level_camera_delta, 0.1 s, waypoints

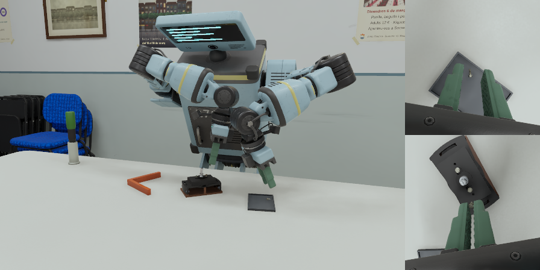R 33 293 1020, -20 98 -1, 0 1 100, 6. L 199 334 932, 39 91 14, 28 3 -96, 24. Base. Camera 397, 0 20 98, 100 0 0

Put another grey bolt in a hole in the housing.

R496528501500504500498 L499518500498498498500 B500500500
